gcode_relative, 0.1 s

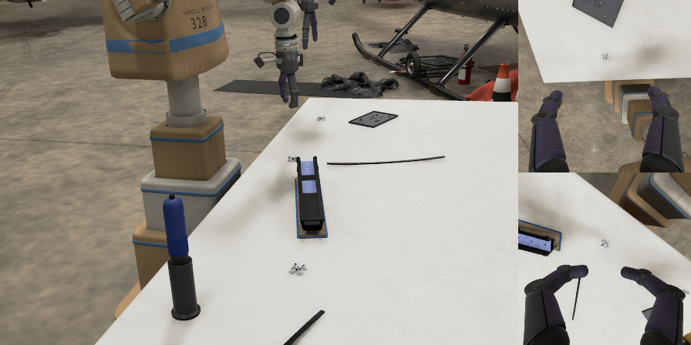R 378 -158 156, 0 1 -100, -50 87 1, 44, tips 0 -31 130, 0 30 131. L 350 240 260, 0 0 -100, 0 -100 0, 126, tips 0 75 146, 0 -74 147. Base. Camera 761 -1589 558, -29 88 -37, 95 29 -6

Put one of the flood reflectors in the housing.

T1 G91 G1 X1.3 Y1.4 Z-16.9 A0.0 B0.0 C-3.5 S37.7
T1 M100 (thumb) 0.0 2.0 -1.0
T1 M100 (index) 0.0 -4.1 -0.9
